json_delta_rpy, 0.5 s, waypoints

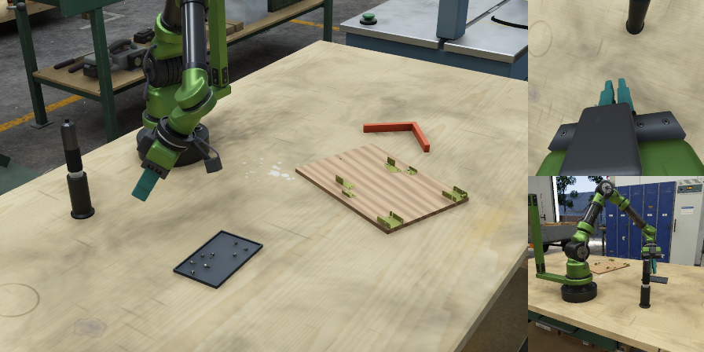R 208 -297 863, -46 -25 -85, -48 88 0, 11. Camera 1064 -1059 1503, -53 70 -48, 80 59 -2

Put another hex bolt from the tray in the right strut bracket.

{"arm": {"position": {"x": 96.2, "y": 31.8, "z": -33.5}, "rotation": {"roll": 4.8, "pitch": -8.4, "yaw": 33.3}}}
